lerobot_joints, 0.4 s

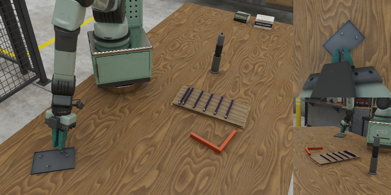R joints 20 53 -16 124 -23 -23 33, 381 -292 54, 34 -25 -91, -59 -81 0, 15. Camera 1068 -147 809, -74 19 -65, 24 97 1
{"j1.pos": 19.8, "j2.pos": 53.2, "j3.pos": -16.1, "j4.pos": 124.5, "j5.pos": -23.1, "j6.pos": -23.2, "j7.pos": 32.9, "grip.pos": 16}

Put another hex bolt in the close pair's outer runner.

{"j1.pos": 13.5, "j2.pos": 59.3, "j3.pos": -21.5, "j4.pos": 129.3, "j5.pos": -11.9, "j6.pos": -43.8, "j7.pos": 28.7, "grip.pos": 11}
